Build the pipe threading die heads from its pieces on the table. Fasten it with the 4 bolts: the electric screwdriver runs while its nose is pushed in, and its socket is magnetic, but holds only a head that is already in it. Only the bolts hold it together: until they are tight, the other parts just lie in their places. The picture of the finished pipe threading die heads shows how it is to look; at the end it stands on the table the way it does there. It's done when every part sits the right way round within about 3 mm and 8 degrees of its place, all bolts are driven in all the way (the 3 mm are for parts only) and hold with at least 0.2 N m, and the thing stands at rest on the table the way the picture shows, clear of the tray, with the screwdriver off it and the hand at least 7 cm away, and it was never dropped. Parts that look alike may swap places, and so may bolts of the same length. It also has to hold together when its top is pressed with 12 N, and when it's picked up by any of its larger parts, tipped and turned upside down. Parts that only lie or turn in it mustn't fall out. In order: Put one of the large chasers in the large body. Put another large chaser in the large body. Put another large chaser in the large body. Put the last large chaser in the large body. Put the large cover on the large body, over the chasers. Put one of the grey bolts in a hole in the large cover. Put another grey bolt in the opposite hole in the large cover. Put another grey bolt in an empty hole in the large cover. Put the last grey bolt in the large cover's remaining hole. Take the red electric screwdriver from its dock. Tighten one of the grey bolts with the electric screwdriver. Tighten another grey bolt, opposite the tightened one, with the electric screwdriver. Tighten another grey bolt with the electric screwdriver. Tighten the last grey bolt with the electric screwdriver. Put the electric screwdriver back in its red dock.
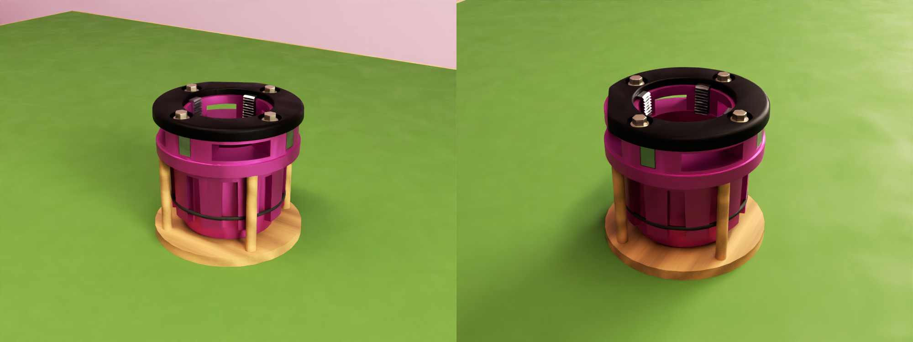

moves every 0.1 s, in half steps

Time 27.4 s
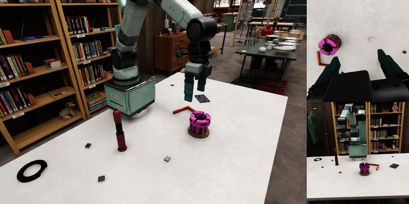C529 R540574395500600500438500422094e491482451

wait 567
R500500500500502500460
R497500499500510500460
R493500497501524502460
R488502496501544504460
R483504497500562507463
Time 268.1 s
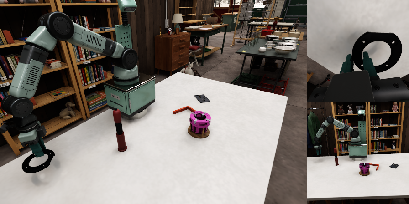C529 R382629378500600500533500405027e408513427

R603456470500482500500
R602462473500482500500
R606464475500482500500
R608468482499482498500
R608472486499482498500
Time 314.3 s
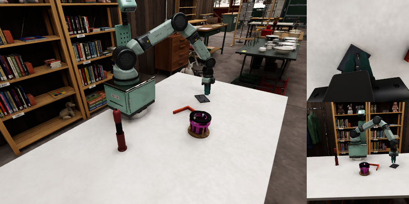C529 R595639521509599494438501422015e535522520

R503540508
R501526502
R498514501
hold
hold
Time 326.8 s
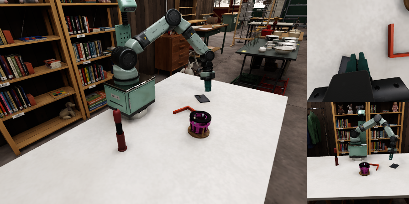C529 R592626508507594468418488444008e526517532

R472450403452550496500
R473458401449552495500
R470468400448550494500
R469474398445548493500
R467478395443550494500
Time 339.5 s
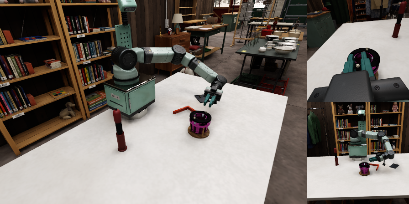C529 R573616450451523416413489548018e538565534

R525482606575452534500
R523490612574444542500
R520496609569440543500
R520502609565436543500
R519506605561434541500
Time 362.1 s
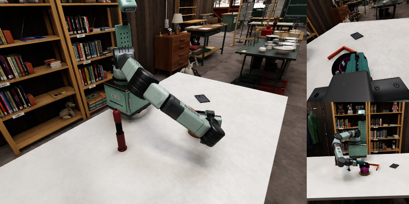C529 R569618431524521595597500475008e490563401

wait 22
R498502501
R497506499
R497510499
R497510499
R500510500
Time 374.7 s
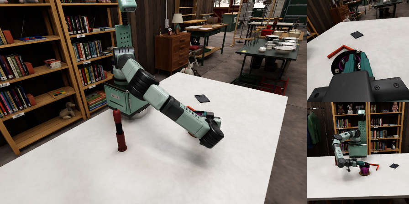C529 R568619431524522595597500476015e490564401

R512456543481484493500
R519456576470472487500
R524468594462464479500
R526478605459458474500
R525486606461458473500
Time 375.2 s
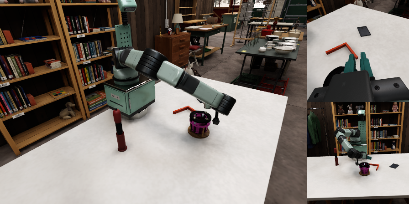C529 R574611452503547588598481507015e499546406

R525490606463456474500
R523496607465452473500
R521500604468452473500
R518504608468450473500
R517508606470450472500
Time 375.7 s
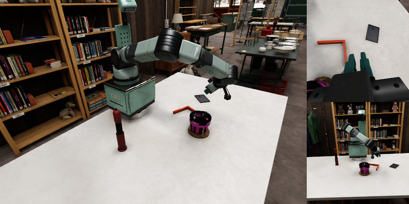C529 R579611476485570570582469548015e516533421

R513512607470448472500
R512516605471446474500
R511518603472446475500
R509522600475448476500
R506526604475446476500
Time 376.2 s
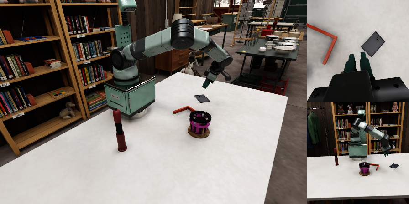C529 R582615506477590537537473589015e532526444

R506532599476446478500
R505540602477446477500
R504548596478450478500
R501554588480452480500
R501562581481454482500
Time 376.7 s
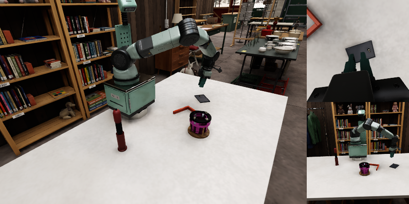C529 R583626528483598511493488599015e543527472

R503566563484464487500
R501568549488472489500
R500566536492480491500
R499558520494488494500
R501546509
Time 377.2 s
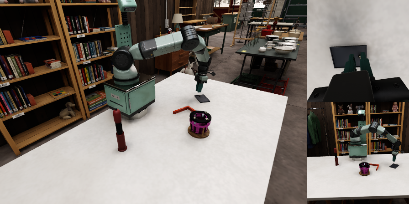C529 R584643540491600497469500595015e548537489

R501532504499498498500
R499520503
R501510502
hold
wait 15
R500502500500498500500
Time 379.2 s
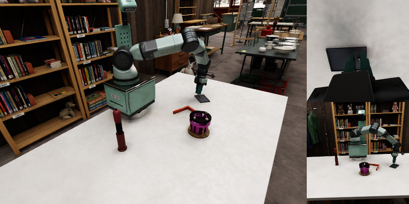C529 R584647541491600497469500595015e548540491

R500506500500494500500
R502512499500488500500
R501518497500484500500
R501522497500484500500
R500522500
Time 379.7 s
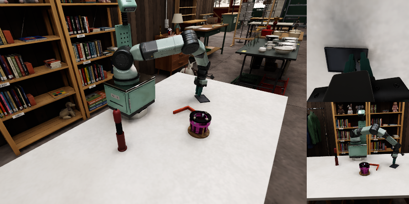C529 R584650540492600496459500591015e549543491

R500520500
R500514500
R500508500
R500504500
hold
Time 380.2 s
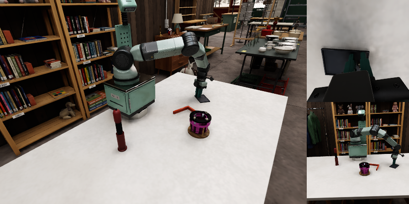C529 R584654540492600496458500591015e549545492

R500500500500500500485
hold
hold
hold
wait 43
R500494500
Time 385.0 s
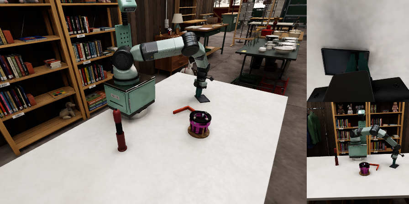C529 R584654540492600496458500591008e549545492

R500484500
R502464499
R501444497500504500500
R499426484493526497500
R496416469484554494500
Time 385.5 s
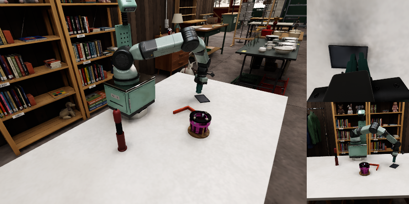C529 R584643539493600495465502594008e548536490

R490420456477576491500
R487428448473588489500
R487442444473594484500
R487452444472594483500
R488462446472592480500
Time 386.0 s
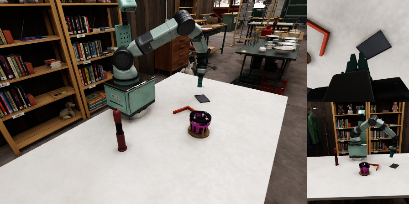C529 R581626526494597479540522589008e540517494

R490468444471594478500
R490472444471594474500
R487474444470592472500
R486476447470590469500
R488478446469588468500
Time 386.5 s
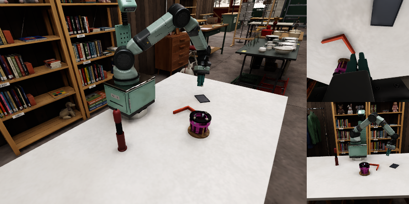C529 R578619513491592462592522532008e534509501

R486480447468586466500
R485482445469584463500
R484486446467582462500
R484488446464582459500
R485488448462580458500
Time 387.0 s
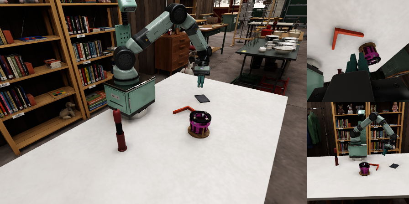C529 R574615500484583446589489456008e531508509

R485488448464576457500
R482490444460576454500
R482490444456574452500
R484492446454572452500
R484492446452570450500
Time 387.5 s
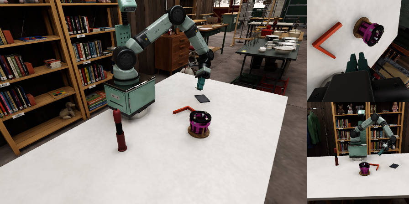C529 R570612484472568432525437426008e531512517

R481494446450568449500
R481496446447566449500
R481496446444564448500
R481498446441560448500
R480500444439556447500
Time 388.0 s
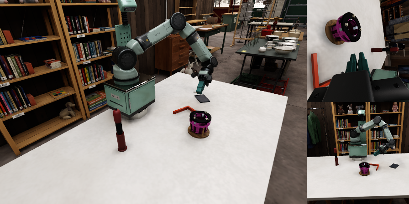C529 R565611470457549425456415470008e534523524

R481500446438554445500
R479500447436550447500
R479504447433546446500e517566508
R478508445432544444500
R478512445431542443500
